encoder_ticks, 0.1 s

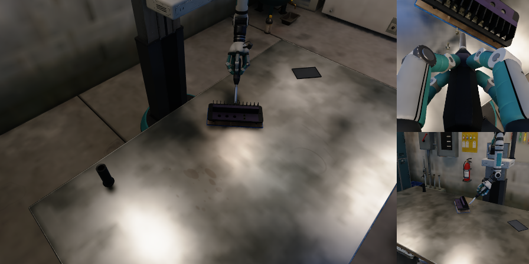R joints -25 51 127 -101 41 -67, 484 19 142, 42 -52 -74, -91 -30 -29, 27, tips 0 -20 144, 19 -5 144, 11 18 145, -14 18 145, -21 -7 144. Torso joints 832. Base. Camera 1103 -917 973, -45 46 -76, 73 69 -1
1763,2626,3496,894,2519,1290,27,0,-20,144,19,-5,144,11,18,145,-14,18,145,-21,-7,144,832,0,0,2048

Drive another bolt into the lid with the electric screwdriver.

1782,2632,3494,871,2520,1296,12,-1,3,130,-14,2,119,-18,-12,110,12,-13,112,14,12,114,832,0,0,2048
